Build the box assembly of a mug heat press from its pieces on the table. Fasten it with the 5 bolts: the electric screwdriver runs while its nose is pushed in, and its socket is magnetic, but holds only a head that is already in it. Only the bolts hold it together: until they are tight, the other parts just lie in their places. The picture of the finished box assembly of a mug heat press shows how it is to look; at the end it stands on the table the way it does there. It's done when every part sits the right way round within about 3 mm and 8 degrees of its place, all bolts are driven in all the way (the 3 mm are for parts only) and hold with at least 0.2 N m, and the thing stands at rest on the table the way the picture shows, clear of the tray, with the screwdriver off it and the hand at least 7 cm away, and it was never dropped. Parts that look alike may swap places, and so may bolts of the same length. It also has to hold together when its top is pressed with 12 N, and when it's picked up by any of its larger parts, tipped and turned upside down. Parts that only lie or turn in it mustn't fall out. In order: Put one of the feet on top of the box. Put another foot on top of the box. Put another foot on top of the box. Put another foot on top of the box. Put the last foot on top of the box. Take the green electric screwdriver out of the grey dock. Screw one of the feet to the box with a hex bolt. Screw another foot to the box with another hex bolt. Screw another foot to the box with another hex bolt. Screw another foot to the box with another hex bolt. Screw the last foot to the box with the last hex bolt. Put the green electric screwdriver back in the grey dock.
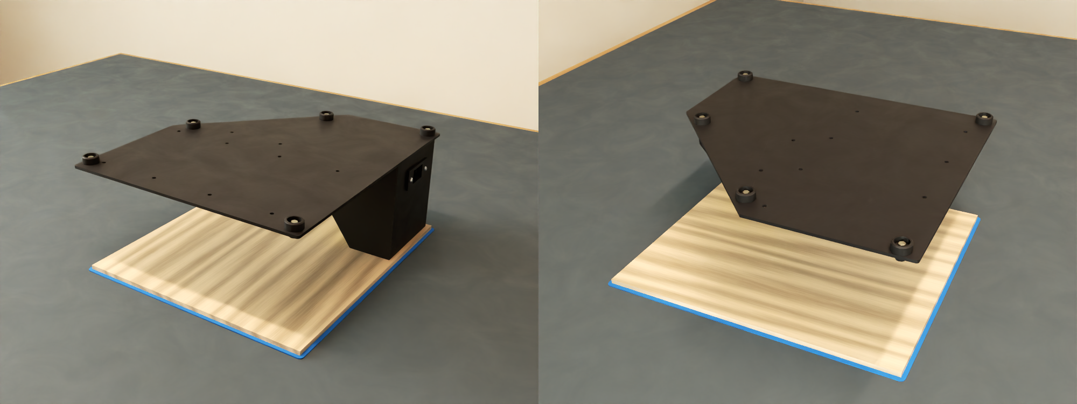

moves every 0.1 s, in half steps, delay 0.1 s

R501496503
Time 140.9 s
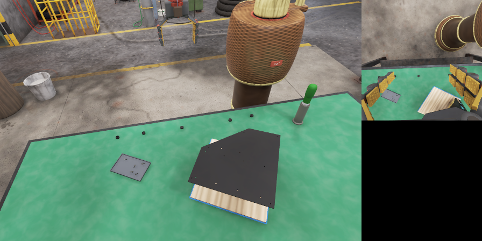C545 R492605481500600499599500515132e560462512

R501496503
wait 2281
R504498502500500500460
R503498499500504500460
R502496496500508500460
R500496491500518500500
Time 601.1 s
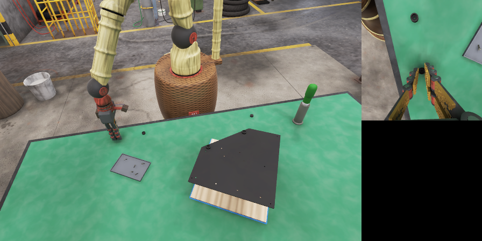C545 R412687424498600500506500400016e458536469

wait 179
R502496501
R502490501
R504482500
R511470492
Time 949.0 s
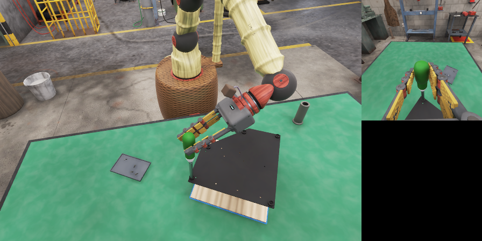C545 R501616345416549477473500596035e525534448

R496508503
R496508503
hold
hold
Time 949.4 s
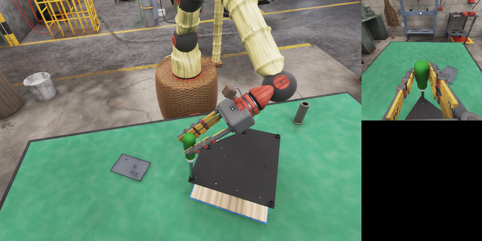C545 R501617345416549477473500596035e525534448

hold
R496506503
hold
R496506503
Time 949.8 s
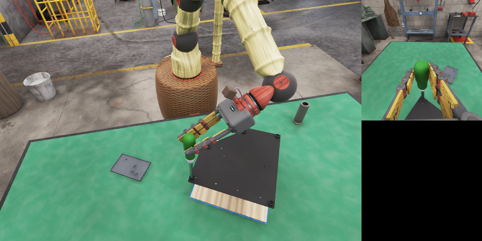C545 R501617345416549477473500596035e525534448

hold
hold
R496506503
hold
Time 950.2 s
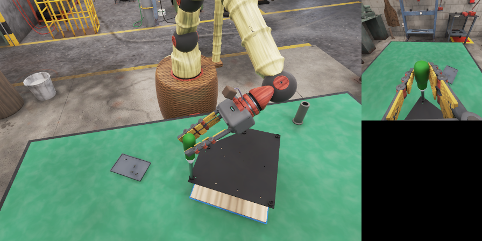C545 R501617345416549477473500596035e525534448

R496508503
hold
hold
hold
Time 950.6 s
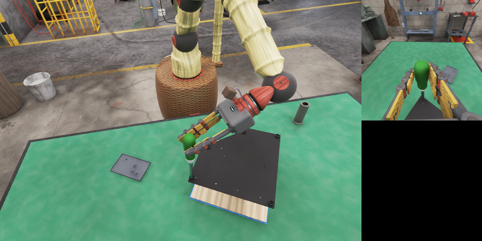C545 R501617345416549477473500596035e525534448

hold
hold
hold
hold
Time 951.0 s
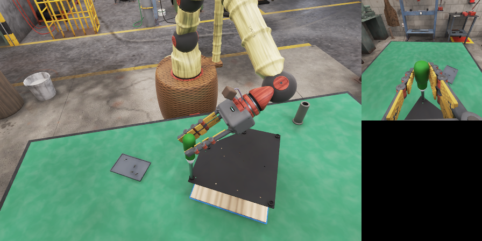C545 R501617345416549477473500596035e525534448

hold
R496508503
hold
hold
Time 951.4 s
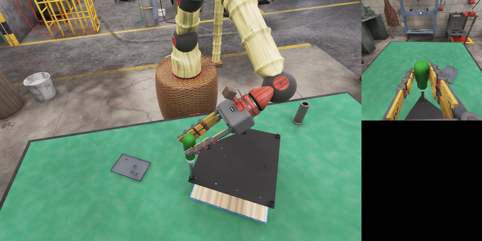C545 R501617345416549477473500596035e525534448

hold
hold
hold
hold
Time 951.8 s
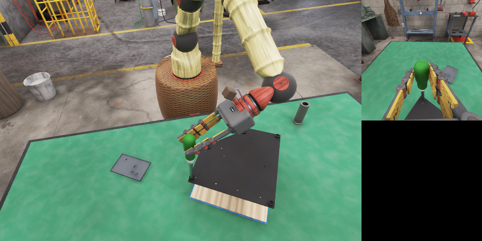C545 R501617345416549477473500596035e525534448

hold
hold
hold
hold
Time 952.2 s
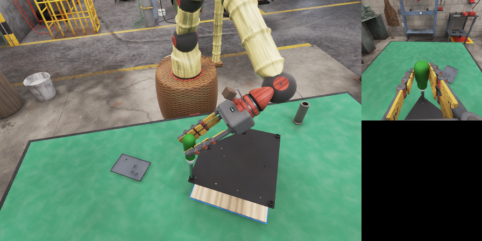C545 R501617345416549477473500596035e525534448

hold
hold
hold
R496506503
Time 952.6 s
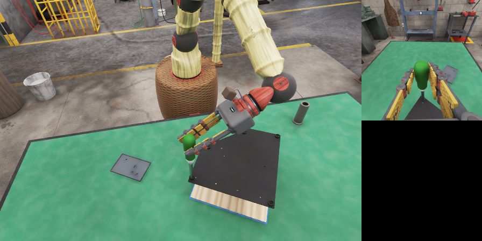C545 R501617345416549477473500596035e525534448

hold
hold
hold
R497506501500500500500
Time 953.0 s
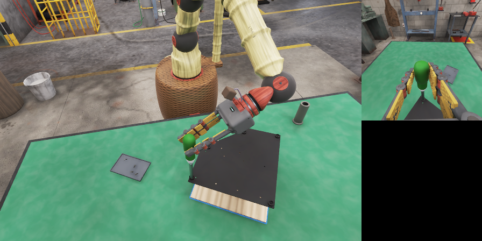C545 R501617345416549477473500596035e525534448

hold
hold
hold
hold
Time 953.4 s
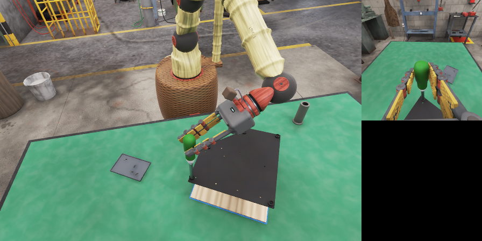C545 R501618345416549477473500596035e525534448

hold
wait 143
R496500503
R499492502
R501482503
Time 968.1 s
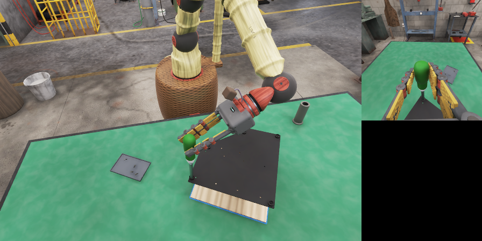C545 R501617345416548477473500596035e525534448

R501472503
R500456504
R498442504
R498448504
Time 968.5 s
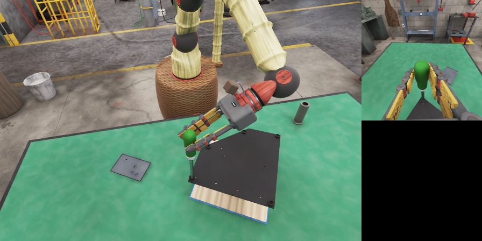C545 R502610345416549476473500596035e524531451

R497458501
R497474501
R496486503
hold
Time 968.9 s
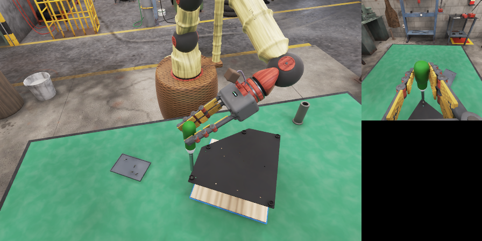C545 R502605345416549477473500596035e524529452

hold
hold
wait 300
R494496503501506498500
R486498504500512496500
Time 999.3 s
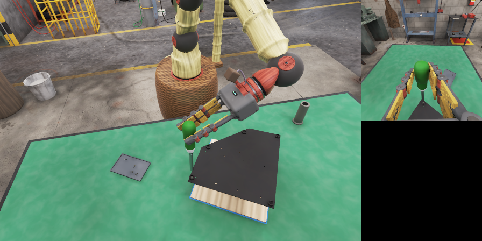C545 R501605345416549478474500597035e524530452

R474502506502524492500
R462506511501536489500
R452510517500548487500
R447512521499554486500
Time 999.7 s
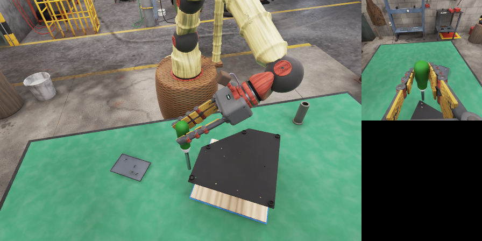C545 R495606347417555498497500600035e521534444

R447512526499556486500
R447512530497556485500
R449512536495556484500
R448512540494556485500
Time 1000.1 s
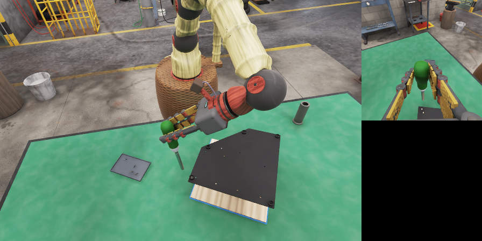C545 R484610352429565528536500593035e514540434

R454514543494556485500
R461518547492556486500
R466518550489556487500
R471520553488556489500
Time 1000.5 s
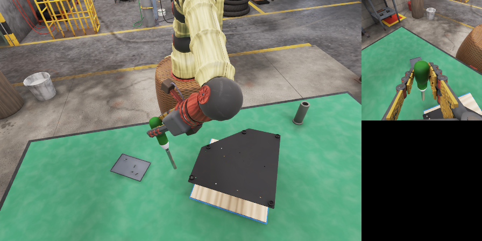C545 R475614361451573548569499572035e504542432

R476520553488558489500
R480522553488558489500
R487524552487556491500
R495524552485556494500
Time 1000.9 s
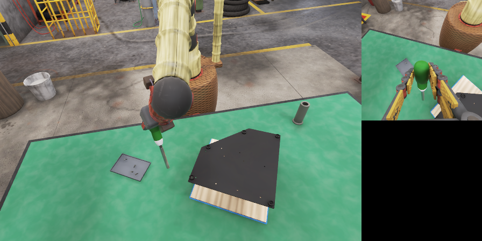C545 R471620371478580555592498540035e494539435

R500524550484556496500
R505524546482556495500
R509526541483556498500
R514526537482556499500
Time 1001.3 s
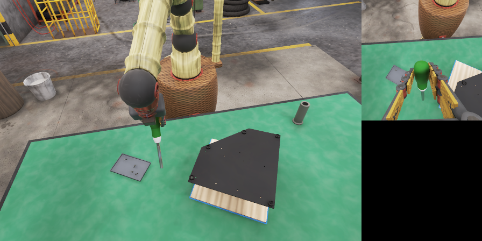C545 R471626381501587550600498501035e488532444

R521528532484556500500
R523526529483556502500
R524530522484556505500e496486545
R525530516484556505500
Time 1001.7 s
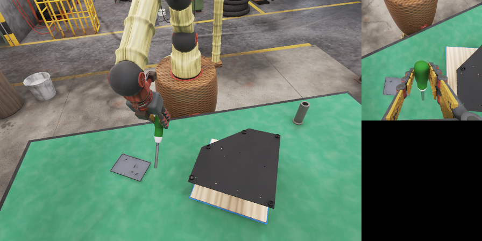C545 R475632387517592535593497462035e486527455

R527532508485556508500
R527530501484556509500
R528534495485556510500
R528534490485556510500
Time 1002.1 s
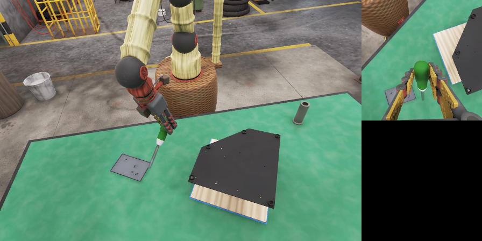C545 R480640387522596517571496430035e487524463

R524534481487554511500
R520534477488554514500
R515536469491556516500
R512538466491556516500
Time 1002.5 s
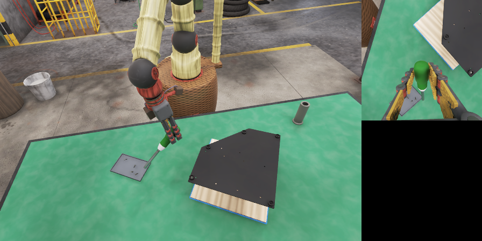C545 R485648383517598502539495408035e490524465

R507540458493554517500
R502542455493552517500
R493540458494546515500
R490538465496538511500
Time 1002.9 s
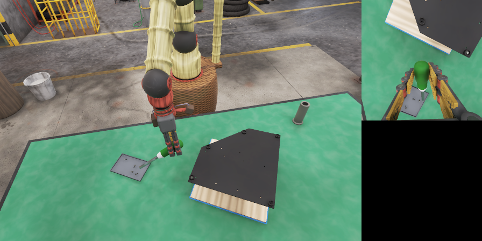C545 R485658374506600494503494400035e492527460

R487532477498524508500
R489526487499514506500
R492516498
R495510502
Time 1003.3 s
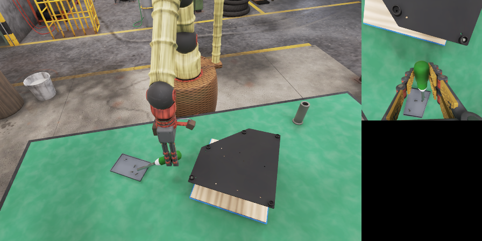C545 R483664370502600493491493401035e492531455

R495504504
R498500504
R499498502
hold
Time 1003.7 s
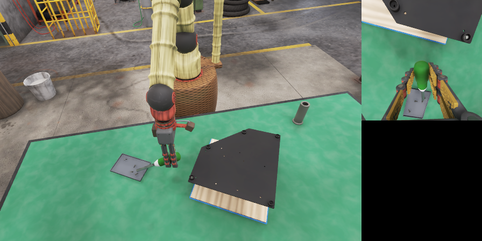C545 R483665371502600493491493401035e492531455

hold
hold
hold
R501494503
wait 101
R498496504
R493500505
R487504507
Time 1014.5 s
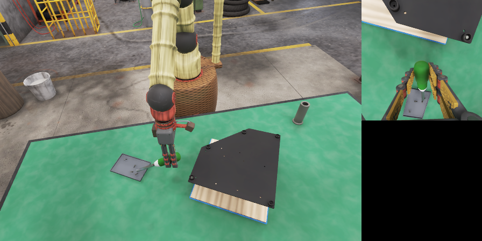C545 R483666371502600493491493401035e491531455

R482508508
R481510506
R484508505
R487502502
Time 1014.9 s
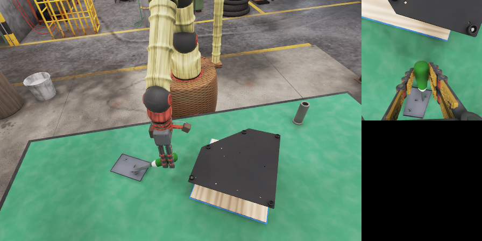C545 R479668372502600493491493401035e490533454

R487498502
R486498504
R482498504
R478498506
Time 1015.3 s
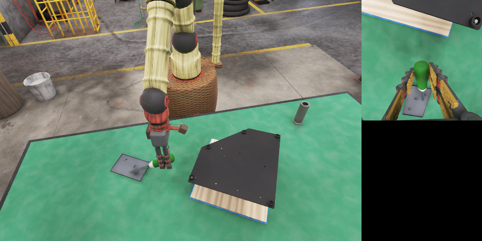C545 R476669372501600493491493401035e488533454

R477498505
R477498508
R477496508
R477496508
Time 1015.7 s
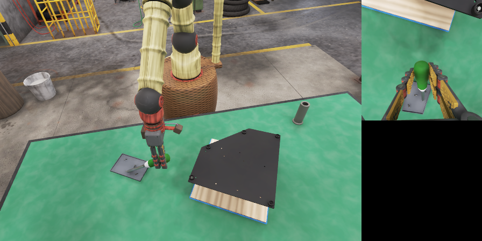C545 R471669373501600493491493401035e486533454

R476496507
R476496507
R477496505
R479496505
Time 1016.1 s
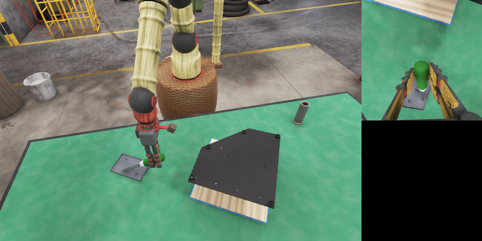C545 R466669374501600493491493401035e484533454

R481498506
R480498507
R477496508
R478496506
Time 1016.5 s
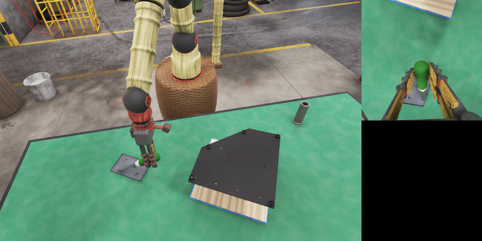C545 R462669374500600493491493401035e482533455

R479496505
R484496505
R489496503
R492496502
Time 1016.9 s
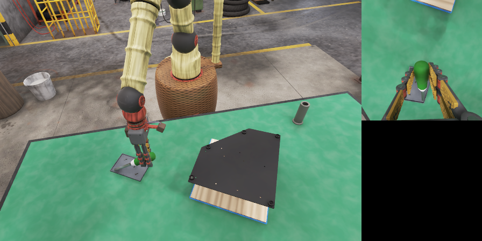C545 R458669375501600493491493401035e481533455

R492494502498500499500
R494494503496502500500
R494494503491506500500
R495494502495504502500
